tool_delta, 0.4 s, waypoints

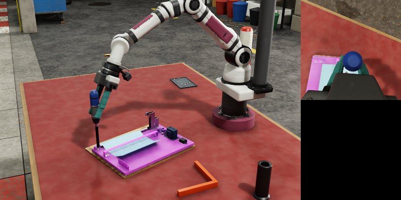R -194 530 1165, -37 88 -29, -63 -1 78, 30. Camera 1456, -1 38 92, 100 2 0

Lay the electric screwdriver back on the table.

R495513468501495515470
